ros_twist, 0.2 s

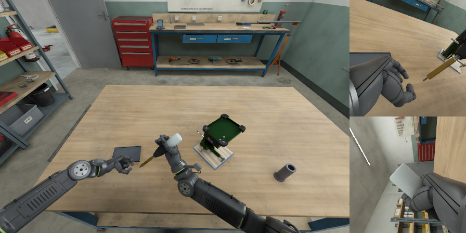R 458 56 242, 16 65 74, 97 2 -22, 0, tips 15 43 98, 17 45 104, 4 35 100, -11 40 102, -24 56 92. L 415 187 85, -19 -83 -52, -96 4 28, 6, tips 14 -26 90, 15 -53 91, 6 -36 62, -8 -34 52, -18 -34 48. Base. Camera 135 2 670, 72 0 -69, 0 -100 0

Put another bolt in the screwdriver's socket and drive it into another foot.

right_twist: {linear: {x: 0.040, y: -0.142, z: 0.134}, angular: {x: -0.36, y: -0.05, z: -0.10}}
right_gripper: {position: 0.000}
right_thumb: {thumb_x: 0.000, thumb_y: 0.000, thumb_z: 0.000}
right_index: {index_x: 0.000, index_y: 0.000, index_z: 0.000}
right_middle: {middle_x: 0.000, middle_y: 0.000, middle_z: 0.000}
right_ring: {ring_x: 0.000, ring_y: 0.000, ring_z: 0.000}
right_little: {little_x: 0.000, little_y: 0.000, little_z: 0.000}
left_twist: {linear: {x: 0.069, y: 0.035, z: -0.003}, angular: {x: 0.56, y: -0.07, z: 0.08}}
left_gripper: {position: 0.006}
left_thumb: {thumb_x: 0.000, thumb_y: 0.000, thumb_z: 0.000}
left_index: {index_x: 0.000, index_y: 0.000, index_z: 0.000}
left_middle: {middle_x: 0.000, middle_y: 0.000, middle_z: 0.000}
left_ring: {ring_x: 0.000, ring_y: 0.000, ring_z: 0.000}
left_little: {little_x: 0.000, little_y: 0.000, little_z: 0.000}
cmd_vel: {linear: {x: 0.000, y: 0.000}, angular: {z: 0.00}}
